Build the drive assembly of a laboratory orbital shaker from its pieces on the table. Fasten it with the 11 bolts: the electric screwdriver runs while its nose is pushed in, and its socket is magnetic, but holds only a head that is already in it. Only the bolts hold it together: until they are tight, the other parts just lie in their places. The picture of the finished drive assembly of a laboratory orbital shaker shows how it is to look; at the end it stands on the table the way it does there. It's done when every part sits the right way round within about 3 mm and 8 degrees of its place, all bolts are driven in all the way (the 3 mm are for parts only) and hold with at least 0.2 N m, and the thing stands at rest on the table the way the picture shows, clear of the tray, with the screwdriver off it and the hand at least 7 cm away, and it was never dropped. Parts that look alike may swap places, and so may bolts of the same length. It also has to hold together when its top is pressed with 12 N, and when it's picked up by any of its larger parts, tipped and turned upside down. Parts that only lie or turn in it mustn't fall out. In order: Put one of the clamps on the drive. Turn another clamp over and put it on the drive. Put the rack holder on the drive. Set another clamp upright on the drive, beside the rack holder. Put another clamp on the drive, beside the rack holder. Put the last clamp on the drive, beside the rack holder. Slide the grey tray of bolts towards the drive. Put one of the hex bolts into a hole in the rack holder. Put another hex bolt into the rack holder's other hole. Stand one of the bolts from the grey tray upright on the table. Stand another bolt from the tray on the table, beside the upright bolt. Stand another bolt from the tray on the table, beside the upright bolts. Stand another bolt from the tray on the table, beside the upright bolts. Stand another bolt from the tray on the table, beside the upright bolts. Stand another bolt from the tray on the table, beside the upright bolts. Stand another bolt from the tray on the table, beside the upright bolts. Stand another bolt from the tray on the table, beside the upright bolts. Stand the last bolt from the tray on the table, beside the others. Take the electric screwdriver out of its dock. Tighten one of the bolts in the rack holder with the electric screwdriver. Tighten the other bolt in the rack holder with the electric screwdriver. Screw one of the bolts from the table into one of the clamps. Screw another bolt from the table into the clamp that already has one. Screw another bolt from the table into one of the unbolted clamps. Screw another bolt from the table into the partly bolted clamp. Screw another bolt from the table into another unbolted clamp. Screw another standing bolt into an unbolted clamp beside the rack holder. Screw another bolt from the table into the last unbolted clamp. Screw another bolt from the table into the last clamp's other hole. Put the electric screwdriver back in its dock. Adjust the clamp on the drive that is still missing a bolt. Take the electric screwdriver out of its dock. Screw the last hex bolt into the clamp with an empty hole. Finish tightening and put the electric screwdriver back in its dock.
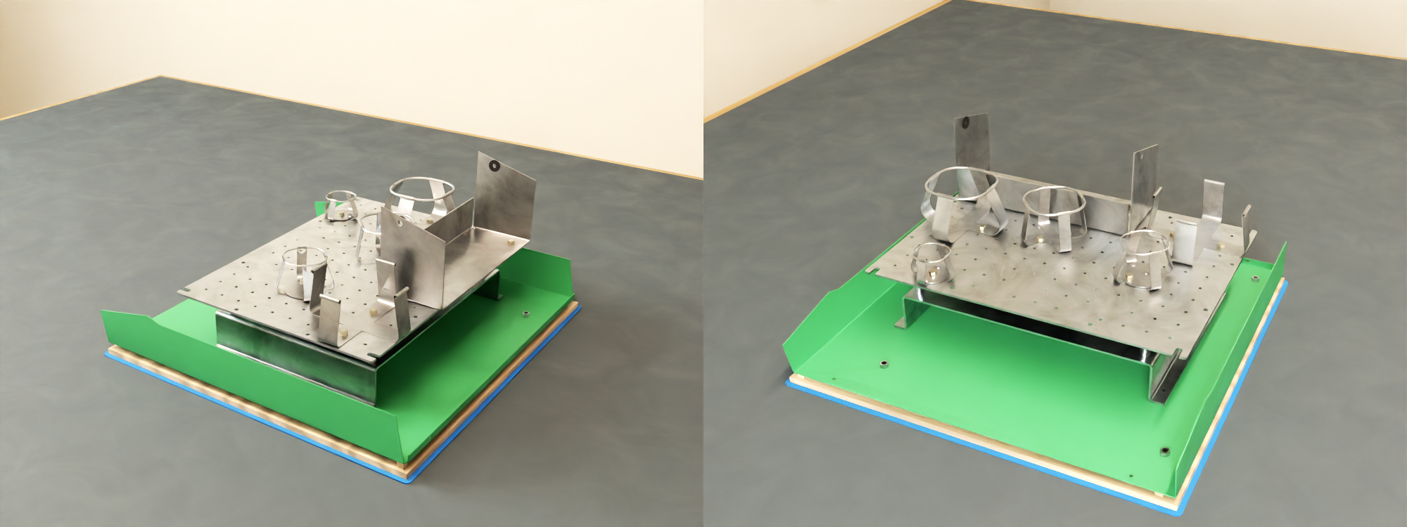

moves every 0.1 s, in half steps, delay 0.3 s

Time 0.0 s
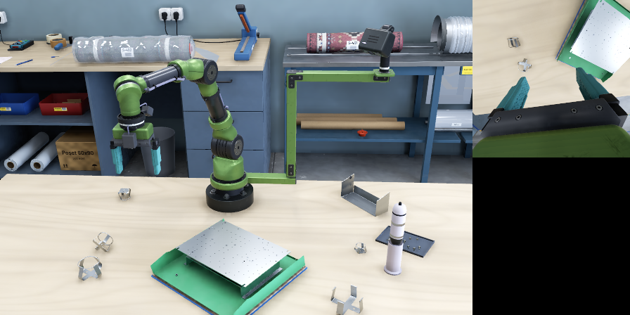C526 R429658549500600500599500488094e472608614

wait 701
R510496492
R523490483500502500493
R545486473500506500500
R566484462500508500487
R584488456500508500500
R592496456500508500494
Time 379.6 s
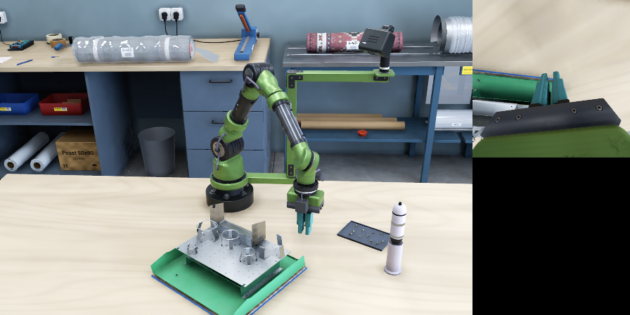C526 R543714556500600500591500459011e513612612

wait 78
R505502503502500499500
R516506509512500495500
R535510518525500490504
R557514526540502482500
R574518532550502476500
R584520535557502474500
R589518538559502472500
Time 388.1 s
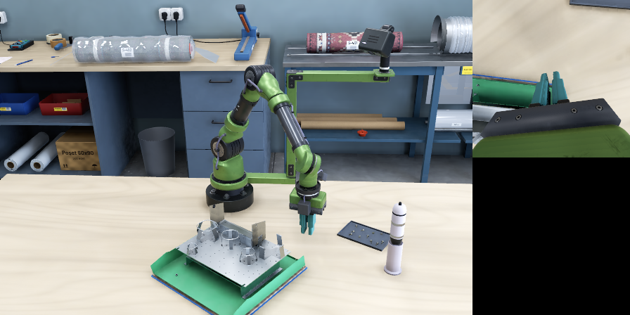C526 R546716558504599510591501460011e515614609

R589516538562502471500
R587514538562502469500
R588514536560502470500
R582512532555502473500
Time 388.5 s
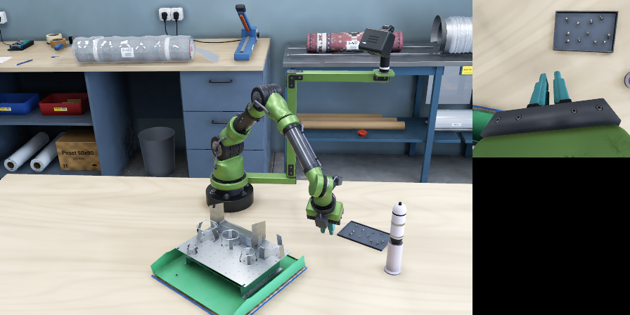C526 R564720565521586547591501458015e519627594

R567516526547502478500
R549520519534502482500
R526526511517502490500
R510524503507502498500
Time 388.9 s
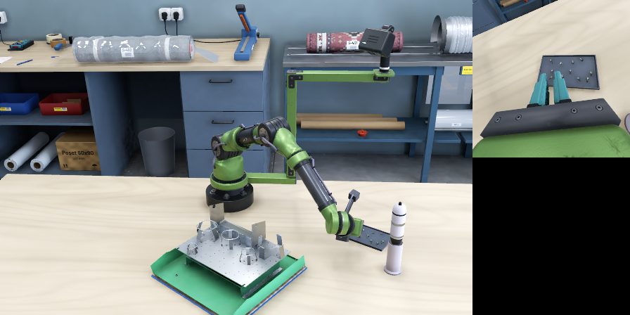C526 R582722573536551578591500458015e523648579

R502514501
R502504501500500500500
hold
hold
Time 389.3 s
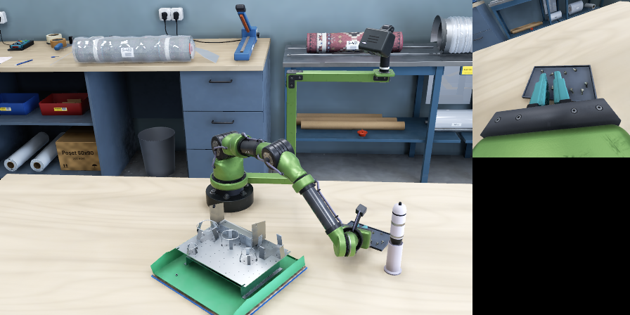C526 R589727575541535585590500457015e525661574

hold
hold
hold
hold
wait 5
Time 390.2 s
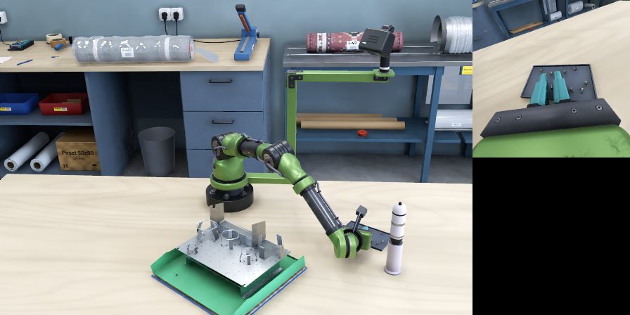C526 R589728575541535585590500457015e525662574

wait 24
R498502499500500500496
R496506499
R494510498
R494514500500500500506
R496514499
R500510500
hold
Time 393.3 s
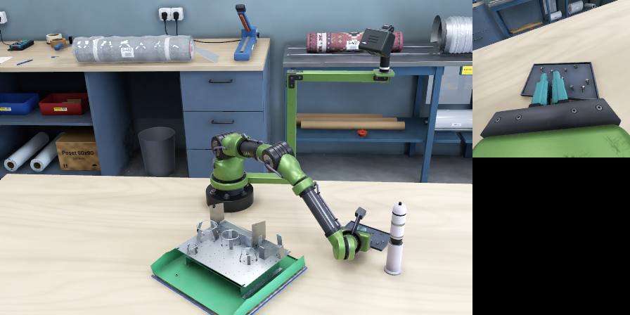C526 R588729575541535585590500457011e525662574

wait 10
R500502500500500500489
hold
hold
hold
hold
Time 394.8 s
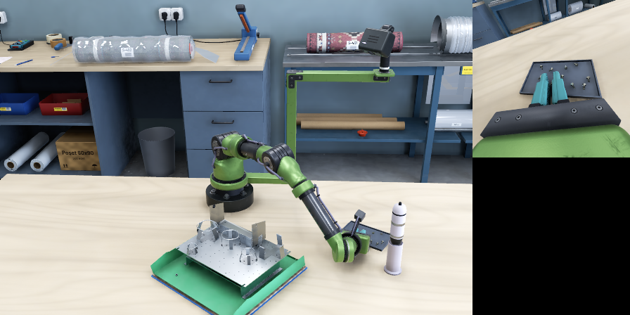C526 R588730575541534585590500457011e525664574

hold
hold
hold
hold
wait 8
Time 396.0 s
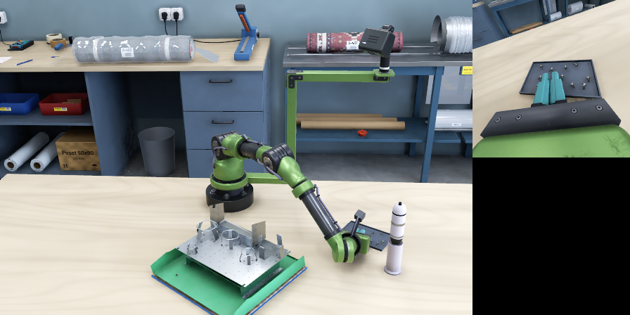C526 R588730575541534585590500457006e525664574

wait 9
R498496501
R498482501
R494460498498498501500
R484438491493494502500
R467426485488488505500
R444428477479480509500
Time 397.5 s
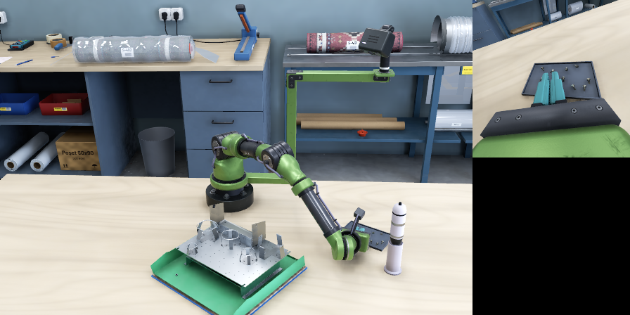C526 R588728575541534585590500457006e525662574

R428434468472472511500
R417438461470468511500
R415442461466468510500
R413446462465466507500
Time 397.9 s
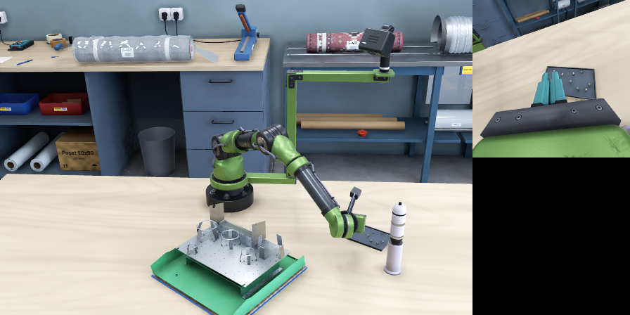C526 R579713571530547583594500467006e521650577

R412446466463466507500
R411444468464466505500
R411440470463466500500
R412440474463464498500
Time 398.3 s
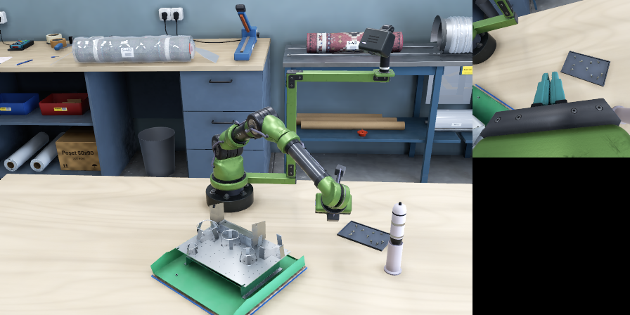C526 R560701563508568573599500490006e515638581

R409444478461464498500
R403456482458460495500
R398468485457458491500
R399484490456456486500
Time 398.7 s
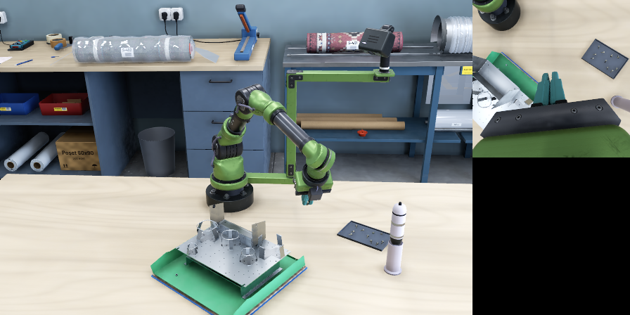C526 R541688557492585552599500514006e507623590

R405504493455458482500
R418534499462462481500
R435560501469468483500
R458582501480480489500
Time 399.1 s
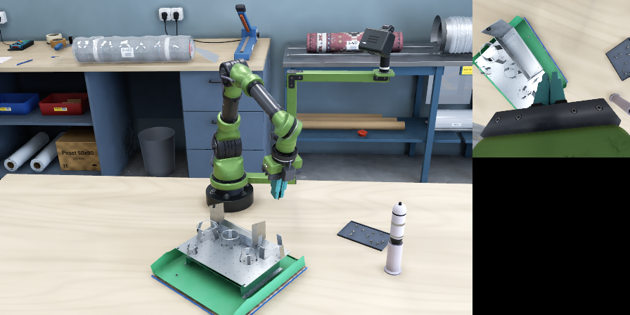C526 R520683554490598518590501543006e496609609

R477592500489490493500
R489592501495494497500
R496580501496496499500
R498560501
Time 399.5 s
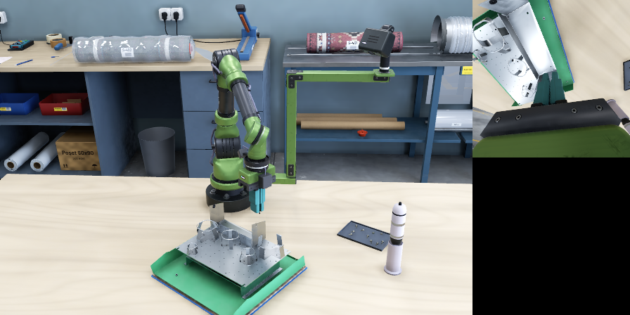C526 R508697555499600498580502560006e490604623

R500538500
R502518501
hold
hold
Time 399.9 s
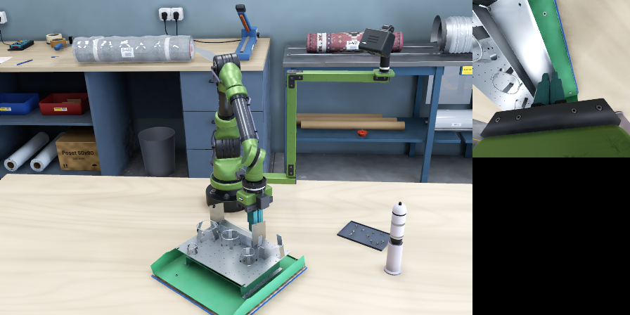C526 R507712555500600496579503562006e490606616

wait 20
R501500498
R502502494
R500502494
hold
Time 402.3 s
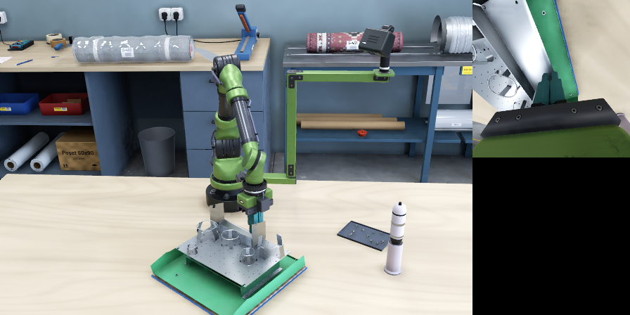C526 R507714555500600496579503562006e490607615

R501500498
hold
hold
hold
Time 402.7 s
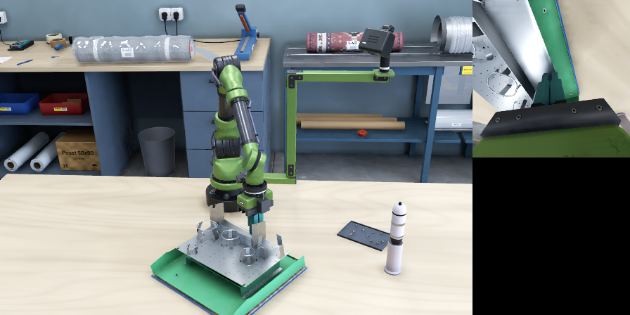C526 R507714554500600496579503562006e490607614

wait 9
R499500502498500499500
hold
hold
hold
hold
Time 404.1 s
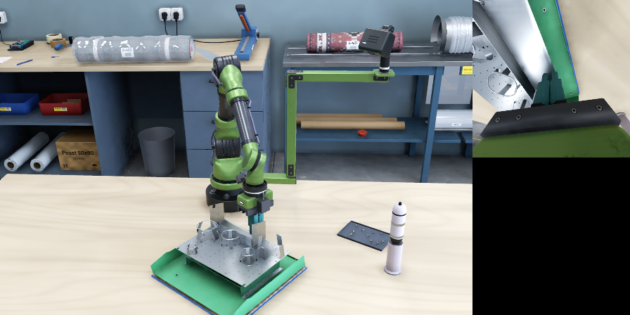C526 R507714554500600495579503562006e490607614

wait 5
R500506500
R500510500
R500510500
R500512500
hold
hold
